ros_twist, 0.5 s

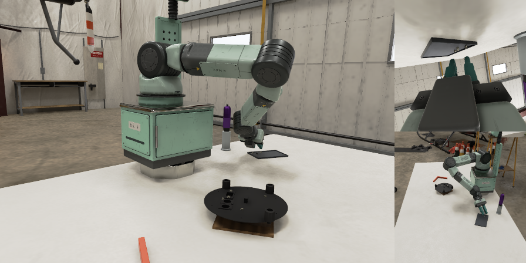R 69 423 806, -27 79 -54, -95 -32 0, 22. Camera 806 -572 1091, -74 65 -19, 66 75 2

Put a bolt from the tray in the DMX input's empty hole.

twist: {linear: {x: 0.000, y: 0.000, z: -0.007}, angular: {x: 0.02, y: 0.01, z: -0.02}}
gripper: {position: 0.022}
